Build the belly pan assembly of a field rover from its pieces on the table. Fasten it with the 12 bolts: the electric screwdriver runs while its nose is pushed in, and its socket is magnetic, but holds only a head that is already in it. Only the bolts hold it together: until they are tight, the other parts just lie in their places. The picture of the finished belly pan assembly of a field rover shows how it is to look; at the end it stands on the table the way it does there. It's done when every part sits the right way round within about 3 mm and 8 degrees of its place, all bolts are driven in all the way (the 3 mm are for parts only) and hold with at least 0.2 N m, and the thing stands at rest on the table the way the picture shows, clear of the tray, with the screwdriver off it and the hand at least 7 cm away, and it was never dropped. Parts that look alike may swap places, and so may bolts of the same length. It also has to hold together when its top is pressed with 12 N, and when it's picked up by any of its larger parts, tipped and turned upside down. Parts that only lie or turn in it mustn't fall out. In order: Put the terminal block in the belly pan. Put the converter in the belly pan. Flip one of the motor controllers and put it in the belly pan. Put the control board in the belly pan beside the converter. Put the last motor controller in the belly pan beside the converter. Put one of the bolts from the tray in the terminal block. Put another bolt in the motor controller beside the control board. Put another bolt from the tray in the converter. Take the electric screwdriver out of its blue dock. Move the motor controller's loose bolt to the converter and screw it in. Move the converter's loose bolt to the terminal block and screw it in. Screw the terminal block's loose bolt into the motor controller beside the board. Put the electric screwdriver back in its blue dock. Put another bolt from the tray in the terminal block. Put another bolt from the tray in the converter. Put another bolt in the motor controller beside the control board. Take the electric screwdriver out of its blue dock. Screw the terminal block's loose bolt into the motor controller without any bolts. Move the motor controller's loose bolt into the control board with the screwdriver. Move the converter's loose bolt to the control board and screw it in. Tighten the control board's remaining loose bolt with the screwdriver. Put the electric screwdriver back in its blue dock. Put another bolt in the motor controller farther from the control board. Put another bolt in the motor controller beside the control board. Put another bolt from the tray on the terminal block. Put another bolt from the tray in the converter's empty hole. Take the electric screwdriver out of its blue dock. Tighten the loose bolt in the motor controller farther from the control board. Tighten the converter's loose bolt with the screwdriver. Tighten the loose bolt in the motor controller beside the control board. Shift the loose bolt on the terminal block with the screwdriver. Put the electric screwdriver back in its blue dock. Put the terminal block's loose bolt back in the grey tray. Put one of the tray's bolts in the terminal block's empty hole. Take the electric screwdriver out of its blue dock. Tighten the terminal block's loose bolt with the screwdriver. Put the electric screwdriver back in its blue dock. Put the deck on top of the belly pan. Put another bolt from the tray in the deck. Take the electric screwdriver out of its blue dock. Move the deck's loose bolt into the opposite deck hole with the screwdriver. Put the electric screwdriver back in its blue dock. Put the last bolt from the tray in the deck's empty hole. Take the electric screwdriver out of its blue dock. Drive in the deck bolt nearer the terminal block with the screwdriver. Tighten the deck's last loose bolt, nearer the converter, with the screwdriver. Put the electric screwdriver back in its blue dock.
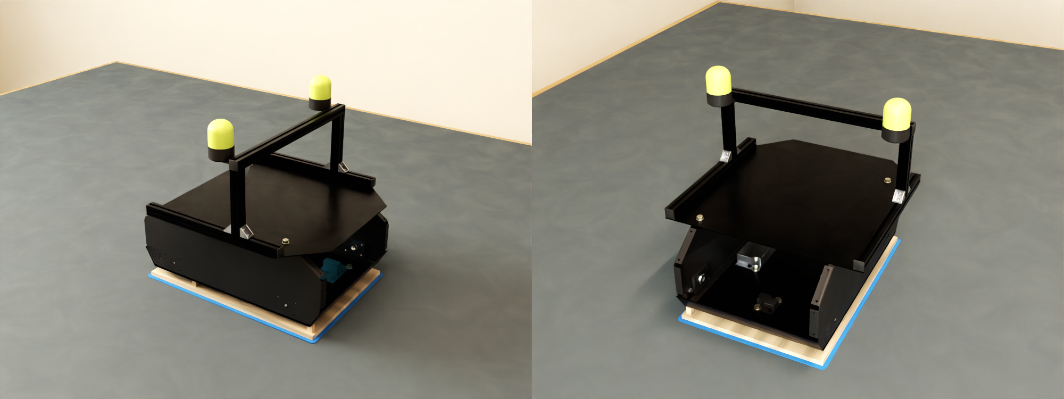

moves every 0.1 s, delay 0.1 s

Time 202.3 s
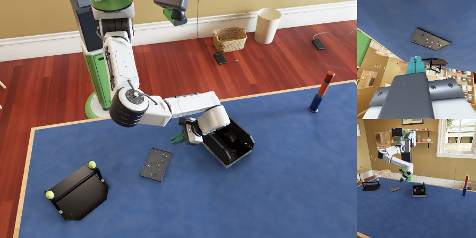C548 R500734428433573508524532408005e468651397

R541494502510475483500
R541496502508474484500
R541498503507473485500
R541500504505472486500e513501504
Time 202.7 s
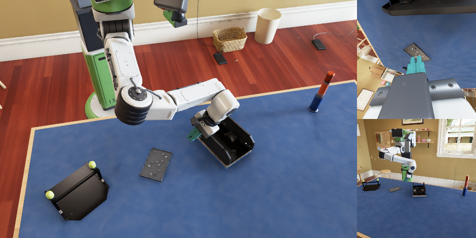C548 R520731429454589497567533434005e473650398

R542500504504471486500
R543500504502470486500
R542501504500470487500
R541500505499470488500
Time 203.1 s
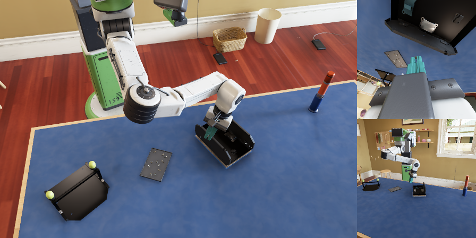C548 R536731431473596488592522466005e478651400

R541500505497470489500
R542502504495471490500
R540511504494472491500
R535522504494475493500
